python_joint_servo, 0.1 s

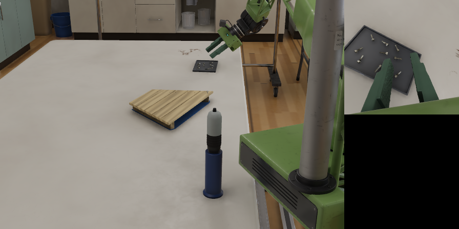R joints 17 67 64 60 65 23, 1103 -113 807, 24 75 -62, 90 6 43, 30. Torso joints 619. Base. Camera -717 714 1381, 86 -31 -39, -35 -94 -2
arm.servo_j([0.290, 1.171, 1.123, 1.052, 1.139, 0.398])
arm.gripper.move(0.030)
torso.move(0.619)
base.move(0.000, 0.000, 0.000)

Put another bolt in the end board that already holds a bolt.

arm.servo_j([0.296, 1.157, 1.184, 1.151, 1.085, 0.459])
